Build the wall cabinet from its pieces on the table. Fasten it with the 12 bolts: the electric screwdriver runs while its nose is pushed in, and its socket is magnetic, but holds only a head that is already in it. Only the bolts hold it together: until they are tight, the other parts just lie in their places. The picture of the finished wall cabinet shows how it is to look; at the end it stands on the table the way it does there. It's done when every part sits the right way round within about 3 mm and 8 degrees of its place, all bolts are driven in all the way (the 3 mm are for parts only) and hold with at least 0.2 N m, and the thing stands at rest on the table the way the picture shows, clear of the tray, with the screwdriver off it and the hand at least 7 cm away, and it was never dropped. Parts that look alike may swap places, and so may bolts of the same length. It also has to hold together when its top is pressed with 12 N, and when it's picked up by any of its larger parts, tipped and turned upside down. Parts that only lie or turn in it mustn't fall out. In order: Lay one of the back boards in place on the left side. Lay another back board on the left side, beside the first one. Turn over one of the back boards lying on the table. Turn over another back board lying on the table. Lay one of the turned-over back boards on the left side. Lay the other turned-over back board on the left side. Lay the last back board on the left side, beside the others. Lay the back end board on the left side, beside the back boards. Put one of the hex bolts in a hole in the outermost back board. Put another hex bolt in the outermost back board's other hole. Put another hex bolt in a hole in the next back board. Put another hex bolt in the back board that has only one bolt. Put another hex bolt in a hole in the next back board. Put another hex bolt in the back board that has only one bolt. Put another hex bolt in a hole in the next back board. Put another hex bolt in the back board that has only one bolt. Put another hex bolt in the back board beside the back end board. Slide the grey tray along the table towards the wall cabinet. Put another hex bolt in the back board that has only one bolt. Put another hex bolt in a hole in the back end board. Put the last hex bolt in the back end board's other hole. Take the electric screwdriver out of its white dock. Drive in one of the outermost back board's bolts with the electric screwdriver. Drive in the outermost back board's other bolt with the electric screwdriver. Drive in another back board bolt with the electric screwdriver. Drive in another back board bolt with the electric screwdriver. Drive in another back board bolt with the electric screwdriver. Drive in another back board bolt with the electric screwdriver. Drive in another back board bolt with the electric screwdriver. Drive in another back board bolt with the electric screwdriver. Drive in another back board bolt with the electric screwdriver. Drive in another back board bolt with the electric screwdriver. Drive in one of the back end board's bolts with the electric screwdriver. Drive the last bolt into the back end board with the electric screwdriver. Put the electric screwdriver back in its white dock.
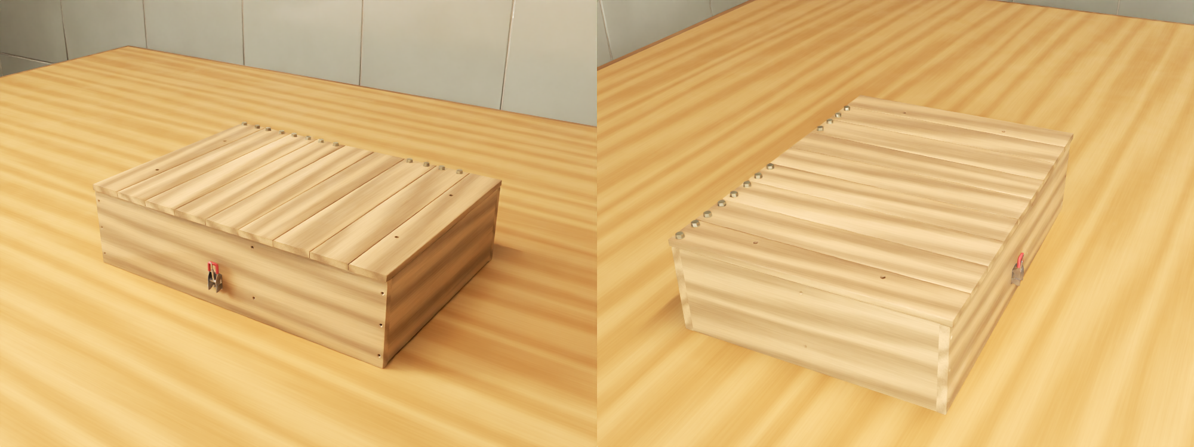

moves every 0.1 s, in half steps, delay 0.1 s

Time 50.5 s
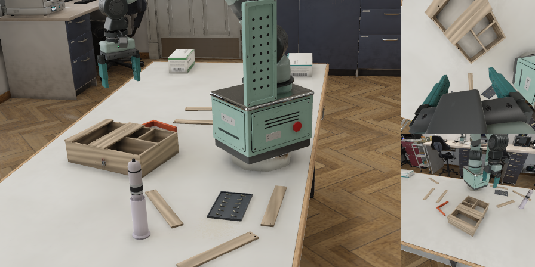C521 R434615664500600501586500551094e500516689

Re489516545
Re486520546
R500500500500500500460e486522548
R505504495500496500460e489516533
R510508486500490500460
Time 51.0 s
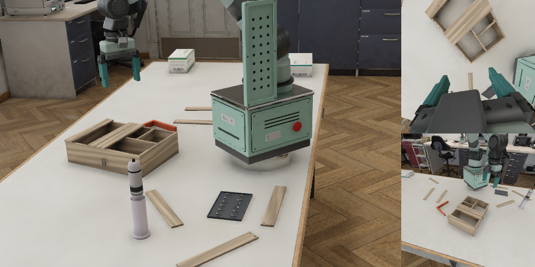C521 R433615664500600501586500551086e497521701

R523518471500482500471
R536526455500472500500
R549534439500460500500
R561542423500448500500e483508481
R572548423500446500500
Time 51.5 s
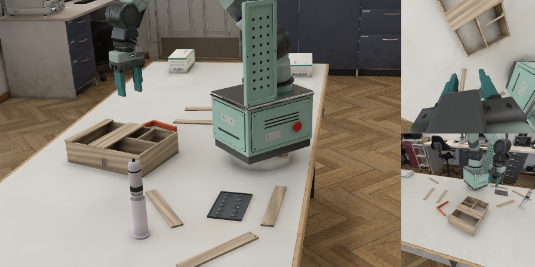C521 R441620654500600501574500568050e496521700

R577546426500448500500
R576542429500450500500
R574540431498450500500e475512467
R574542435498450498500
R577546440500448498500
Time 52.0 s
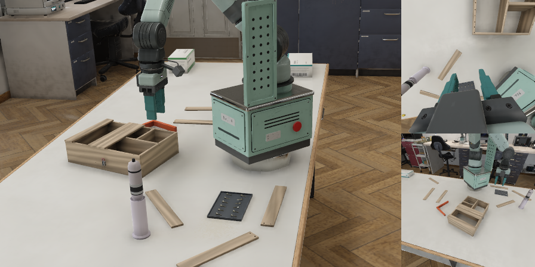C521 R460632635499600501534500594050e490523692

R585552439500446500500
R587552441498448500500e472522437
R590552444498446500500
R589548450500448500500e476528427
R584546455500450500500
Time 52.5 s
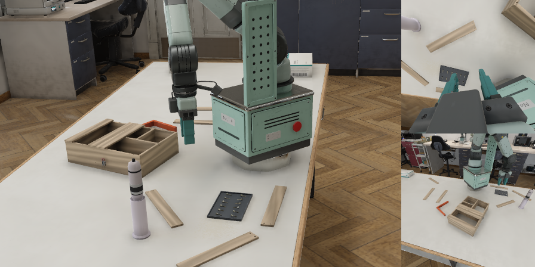C521 R485647617500600500480500598050e483529676

R584548455500450500500
R584550459500450500500
R585548463500450500500
R587546466498450500500e498544413
R593546465498448498500
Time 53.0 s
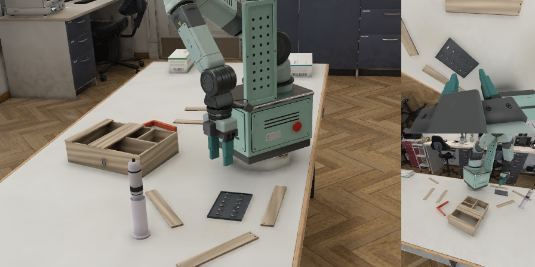C521 R505658607499600500442499581050e480537653

R598552461500448498500
R600558462500446500500e520570392
R594554469500450500500e522572404
R581542479500458500500
R559528487498470500500
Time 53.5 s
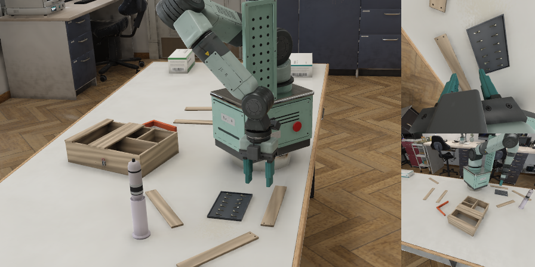C521 R533673597500600500409500542050e483554627

R538518492498480500500
R519510495500490500500
hold
R502500500
hold
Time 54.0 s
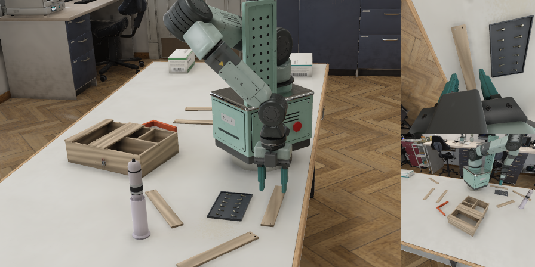C521 R540677596500600500405500530050e488560618

R500500500
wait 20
R500504500500500500494
R502514500
R504526501
R504538503e490544488
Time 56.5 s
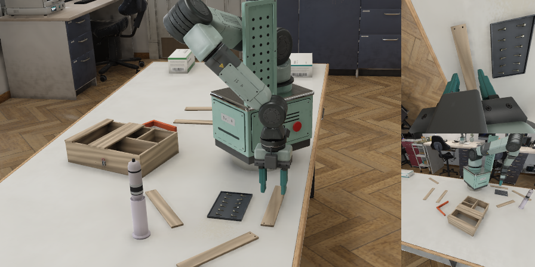C521 R540679596500600500405500530044e488561618

R503540505e483554491
R503538505
R502528502
R500520500
R500510500
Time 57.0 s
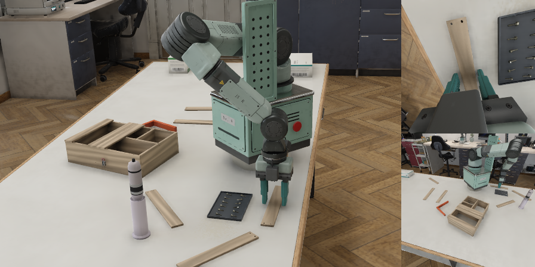C521 R541688597500600500405500530044e486571615

hold
R500500500
hold
hold
R500500500500500500483
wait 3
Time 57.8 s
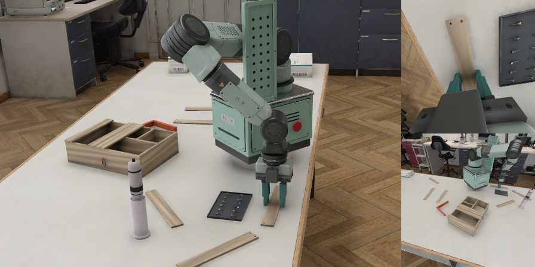C521 R541689597500600500405500530034e486573614

hold
R500500500500500500493
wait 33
R500498500
R500494498
R498486498
R492482499
R475478506
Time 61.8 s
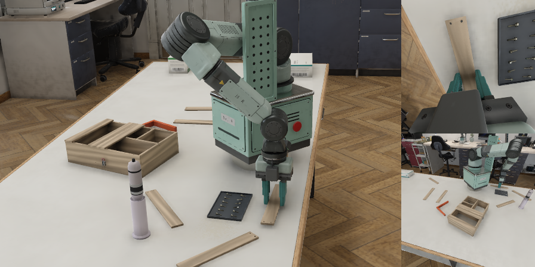C521 R541687596500600500405500530034e486571615

R456474511500502500500
R431472515
R414472520500504500500
R402474528
R397474534500504500500
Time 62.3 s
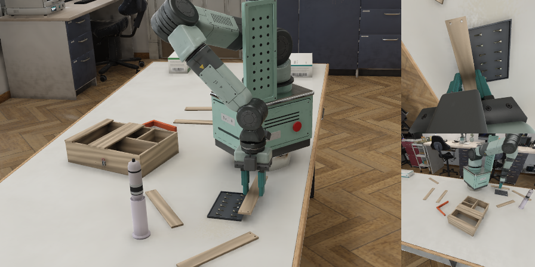C521 R524680600500600499405500532034e479562627

R397474536500504500500
R398476538502504500500
R400480542502504500500
R406482543500504500500
R405484545500504500500
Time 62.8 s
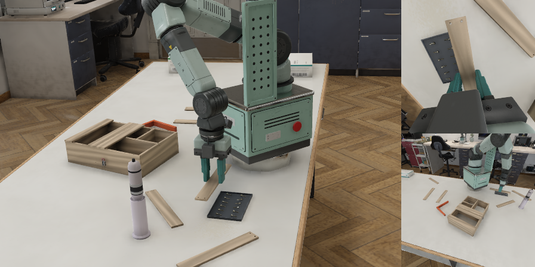C521 R500674610500600500406500535034e472551650

R403486549500504500500
R400484550500504502500
R407482548500504502500
R410480552500504500500e495496580
R416478557500504500500
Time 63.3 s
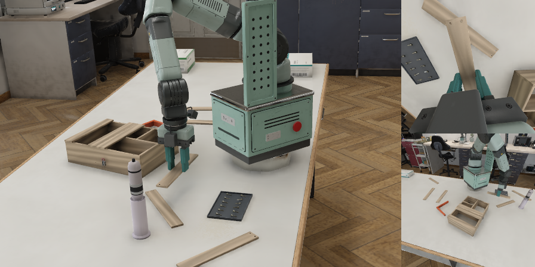C521 R472669624500600500408500539034e469546671

R416478565
R418478570502504500500
R412476577e507506580
R410476578500504500500
R415478575500504502500
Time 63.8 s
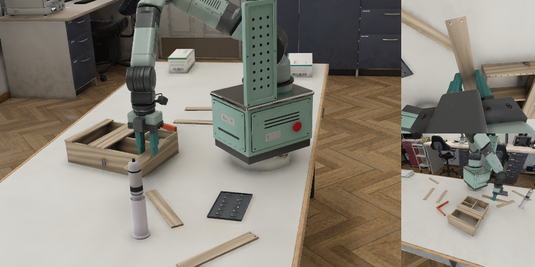C521 R449663642500600500409500542034e470546693

R419480572500504502500
R423480576500504500500
R426482583500504500500e509520558
R431482586500504500500
R438482583500504500500
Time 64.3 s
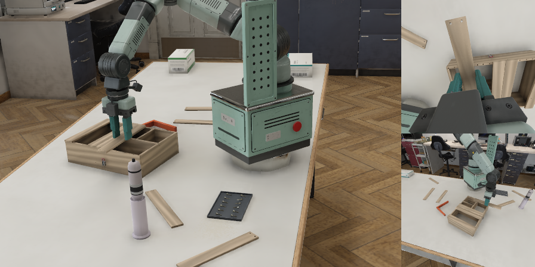C521 R428658663500600500411500545034e473550709

R440478583502504500500
R439478585502504502500
R441480590500504502500e508522538
R446484592500504500500
R450486593500504500500
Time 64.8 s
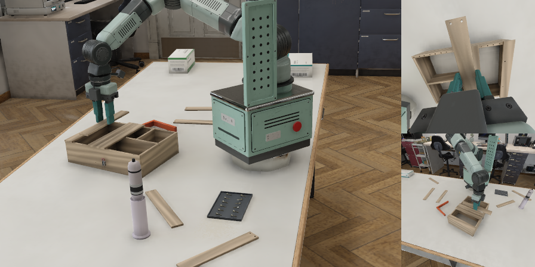C521 R412652687500600500413500549034e475554720

R453490590502504500500
R461510577
R470532562500502502500
R482550538500502502500e490546514
R491556517
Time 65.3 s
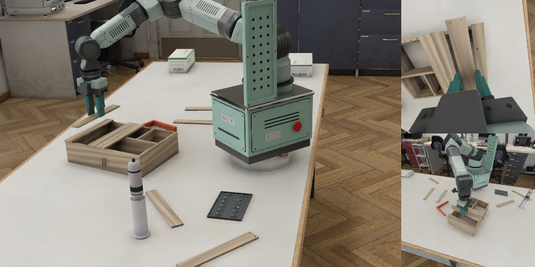C521 R403654706500600500414500551034e475563726

R497552504
R498540500
R500526500
R500512500
R500504500
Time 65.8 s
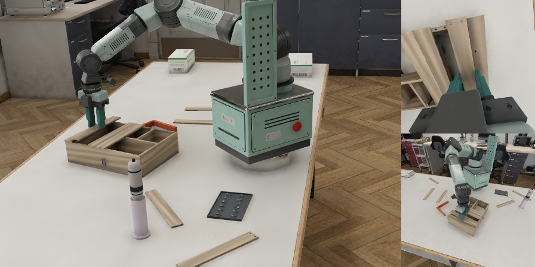C521 R401666708500600500414499551034e472571727

hold
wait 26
R500502500
R500506500
R502508502
R502508502
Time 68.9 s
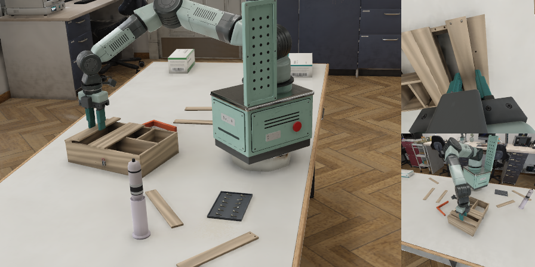C521 R401667708500600500414499551034e472571727

R500506502
R498506500
R498504500
R500504500
hold
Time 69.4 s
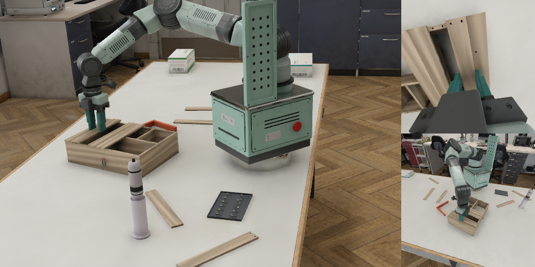C521 R401669708500600500414500551034e472572727

hold
hold
R500500500
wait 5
R500500500500500500515
R500500500500500500507
R500498500
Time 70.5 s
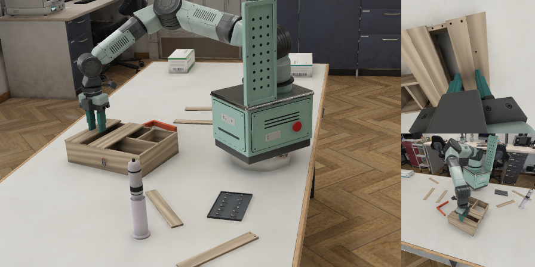C521 R402669708500600500414499551042e472572727

hold
hold
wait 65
R500496500
R500492498
R500488498
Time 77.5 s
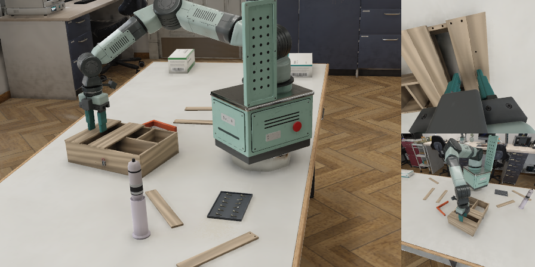C521 R402668708500600500414499551041e472572727

R501482496
R505474493
R508472489
R505480493e507496509
Re505518517
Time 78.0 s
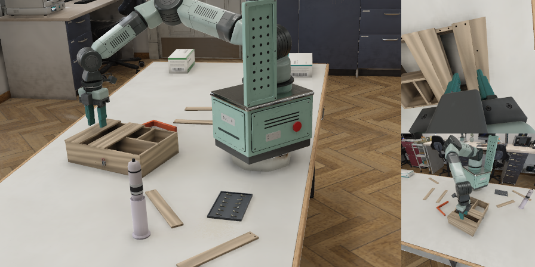C521 R402664707499600500414499551041e473568727

R503500496500502500509e503518517
R517492472500502500500
R533486447500504500500
R545488422500506500500
R554494408500508498500
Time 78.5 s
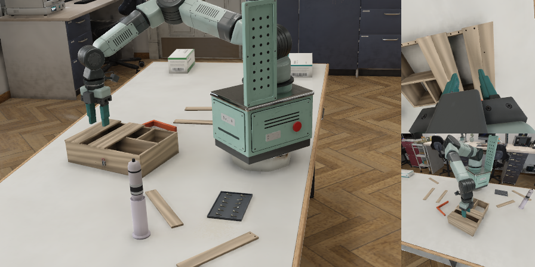C521 R406660701499600500415499553050e475567729

R554500406500506498500
R554504404500506500500
R554504406498508500500e492474462
R554502406498508500500
R552502407500506500500
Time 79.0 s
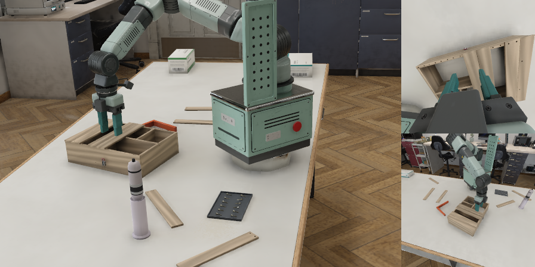C521 R420660676499600500419499558050e473557719

R552506407500506500500e484484447
R554508404500508498500
R556508406500508498500
R558506404498506500500e486490437
R560506407498506500500
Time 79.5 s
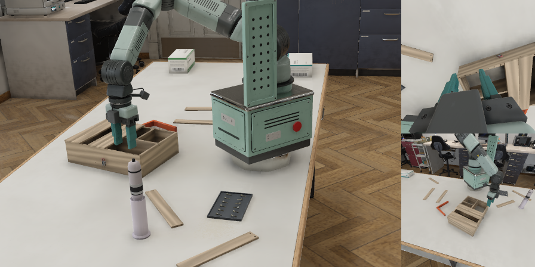C521 R434662651500600501423499564050e469552703

R558506404500508500500
R559508402500508500500e487500421
R557508398500508500500
R555508398500508500500
R553506399498506500500
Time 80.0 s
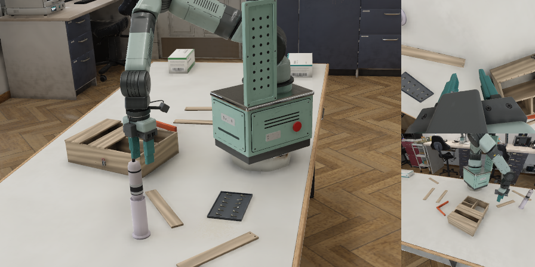C521 R450664625499600501427499569050e466551684

R550506407498506500500e499514423
R551506409500508500500
R556508408500508500500
R560510405500506500500
R558510408500506500500e513522421
